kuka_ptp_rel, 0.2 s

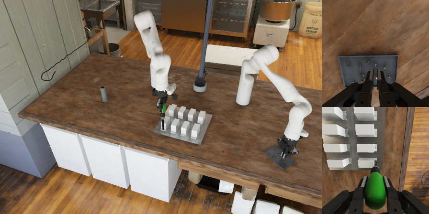R joints 12 38 -25 77 16 69 51, 536 -98 195, -1 0 -100, 100 -2 -1, 34. L joints -12 52 36 86 -34 54 -81, 524 614 44, 0 0 -100, 66 75 0, 7. Camera 1689 368 1190, -72 -30 -62, -36 93 -3

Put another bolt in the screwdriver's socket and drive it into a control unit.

R: PTP_REL {A1 0.07, A2 0.10, A3 0.02, A4 -0.11, A5 0.02, A6 0.01, A7 -0.03}
R: GRIP(24.5)
L: PTP_REL {A1 -0.04, A2 0.24, A3 -0.09, A4 -0.10, A5 -0.11, A6 -0.14, A7 0.00}
L: GRIP(8.5)
